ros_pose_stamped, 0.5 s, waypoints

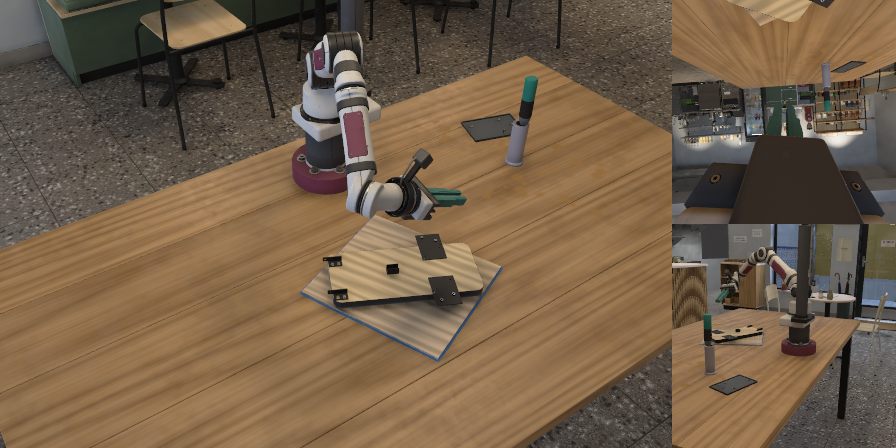R 444 7 215, -2 90 -43, -99 5 15, 6. Camera 1183 -754 1045, -63 42 -65, 55 83 0
pose: {position: {x: 0.4441, y: 0.0075, z: 0.2151}, orientation: {x: -0.552, y: 0.639, z: 0.415, w: 0.339}}
gripper: {position: 0.0060}

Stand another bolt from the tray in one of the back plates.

pose: {position: {x: 0.4734, y: -0.0477, z: 0.1118}, orientation: {x: -0.525, y: 0.633, z: 0.382, w: 0.422}}
gripper: {position: 0.0000}
